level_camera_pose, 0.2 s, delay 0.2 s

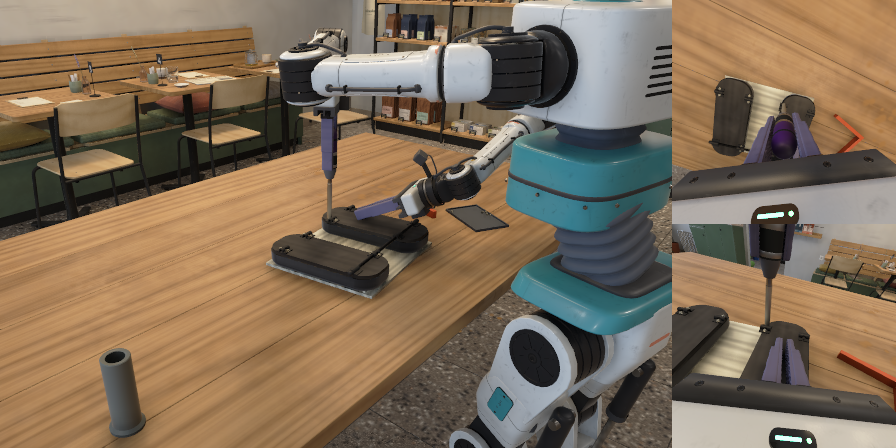R 64 506 1223, -81 44 40, 44 0 90, 7. L -15 378 1216, -1 100 0, 17 0 99, 32. Base. Camera 565, 0 40 92, 100 0 0
R516626556419544540544500590007 L496595554499600500517500599032 B500500500

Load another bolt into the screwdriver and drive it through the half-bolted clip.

R516627556420545540545500589009 L496596554499600500517500599000
